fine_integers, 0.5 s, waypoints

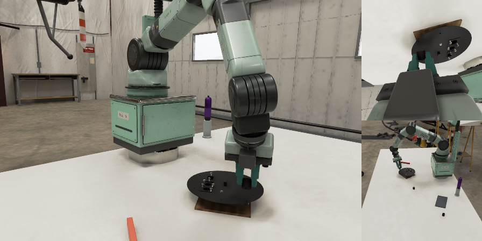R 479 -77 849, -23 37 -90, -85 -52 0, 21. Camera 806 -572 1091, -74 65 -19, 66 75 2
47905,-7740,84868,-24992,14001,5853,2058

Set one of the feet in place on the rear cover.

43254,-772,84879,-22016,11887,10853,9
